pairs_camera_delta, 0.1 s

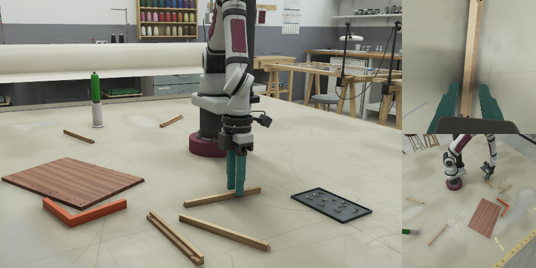R 80 125 899, -1 97 26, -43 -23 87, 28. Camera 379, 0 -97 -26

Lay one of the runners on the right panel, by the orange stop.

position x=+0 y=+7 z=+2 rotation rx=-0.2 ry=+0.0 rz=+0.0
